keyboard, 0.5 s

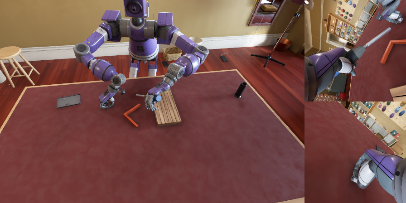R -284 795 685, 0 100 0, -92 0 -38, 0, tips 18 41 105, 19 55 106, 6 45 63, -10 43 56. L 18 617 534, -5 84 -54, 90 27 34, 0, tips 19 -68 115, 21 -74 125, 5 -43 121, -13 -61 121. Base. Camera 789, 1 73 68, 100 -2 0

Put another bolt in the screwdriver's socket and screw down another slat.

R> r15 w1 thumb -1 1 -1 index 0 -1 -1 L> middle 0 1 -1
